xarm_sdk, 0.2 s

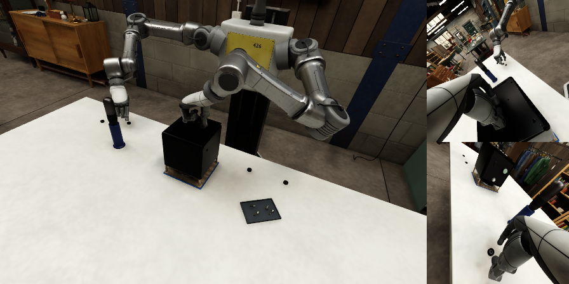R 488 -432 31, 0 0 -100, 71 71 0, 15, tips 16 29 122, 18 73 124, 7 47 80, -11 44 72. L 595 -5 198, -2 0 -100, -1 100 0, 0, tips 18 -43 122, 20 -62 123, 7 -49 68, -11 -47 60. Base. Camera 1117 276 599, -73 -30 -62, -43 90 7
right.set_servo_cartesian([487.7, -432.1, 30.6, -179.9, 0.0, 135.1])
right.set_gripper_position(119)
right.move_thumb(16.1, 29.1, 122.4)
right.move_index(17.6, 73.0, 123.5)
right.move_middle(6.8, 46.8, 80.3)
right.move_ring(-10.5, 43.8, 71.7)
left.set_servo_cartesian([595.1, -4.6, 197.8, 179.8, -1.2, -179.6])
left.set_gripper_position(0)
left.move_thumb(18.4, -42.7, 121.8)
left.move_index(19.8, -61.8, 123.0)
left.move_middle(6.8, -48.7, 67.6)
left.move_ring(-11.0, -46.9, 60.3)
base.move(0.0, 0.0, 0.0)

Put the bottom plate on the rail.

right.set_servo_cartesian([487.6, -432.1, 30.6, -179.9, 0.1, 135.1])
right.set_gripper_position(120)
right.move_thumb(16.0, 29.0, 122.5)
right.move_index(17.6, 72.9, 123.5)
right.move_middle(6.8, 46.9, 80.5)
right.move_ring(-10.5, 43.8, 71.8)
left.set_servo_cartesian([595.9, -8.1, 195.9, 178.7, -2.4, -179.1])
left.move_thumb(19.4, -49.7, 119.8)
left.move_index(20.9, -53.9, 119.2)
left.move_middle(6.9, -48.8, 67.7)
left.move_ring(-11.0, -47.0, 60.3)
